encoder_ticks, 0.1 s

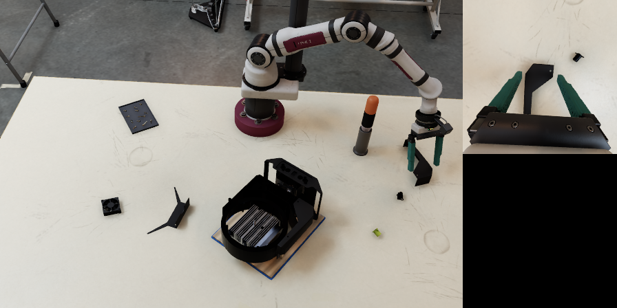R joints -74 55 74 -37 49 -122, 214 510 58, 32 12 -94, 35 -94 0, 75. Camera 1338 30 1267, -68 -6 -73, -9 100 0
1203,2672,2888,1623,2603,664,75

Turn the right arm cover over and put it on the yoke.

1208,2689,2874,1632,2597,653,75
